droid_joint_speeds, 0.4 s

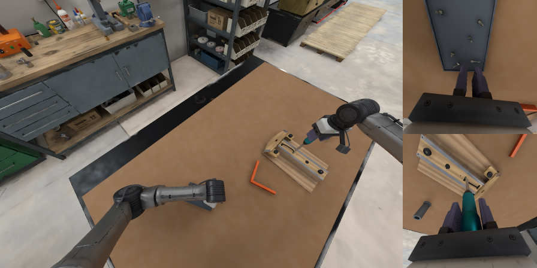R joints 73 70 -78 89 84 -84 19, 513 -500 246, 3 1 -100, 0 100 1, 36. L joints 36 10 -82 107 37 -100 -31, 293 -52 42, 0 0 -100, 88 -48 0, 14. Torso joints 388. Base. Head 0 60. Camera 227 0 760, 50 0 -87, 0 -100 0

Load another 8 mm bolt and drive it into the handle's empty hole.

[0.00, 0.00, 0.00, 0.00, 0.00, 0.00, 0.00, 1.00, 0.00, 0.00, 0.00, 0.00, 0.00, 0.00, 0.00, 0.85, 0.000, 0.000, 0.000, 0.000, 0.00, 0.00]
